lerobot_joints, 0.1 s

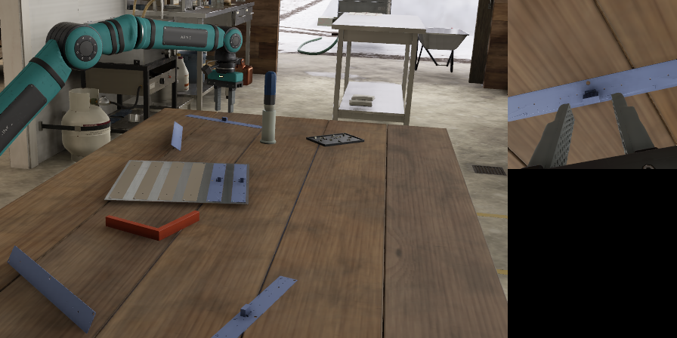R joints -43 43 52 0 85 -15, 793 674 45, -1 0 -100, -84 54 0, 40. Base. Camera 793 -1556 502, 4 96 -29, 100 -4 3
{"j1.pos": -42.7, "j2.pos": 43.4, "j3.pos": 51.8, "j4.pos": -0.1, "j5.pos": 84.6, "j6.pos": -14.7, "grip.pos": 36, "forward.pos": 0.0, "left.pos": 0.0, "turn_left.pos": 0.0}

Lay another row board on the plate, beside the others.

{"j1.pos": -42.7, "j2.pos": 43.5, "j3.pos": 52.0, "j4.pos": 0.0, "j5.pos": 84.1, "j6.pos": -14.8, "grip.pos": 36, "forward.pos": 0.0, "left.pos": 0.0, "turn_left.pos": 0.0}
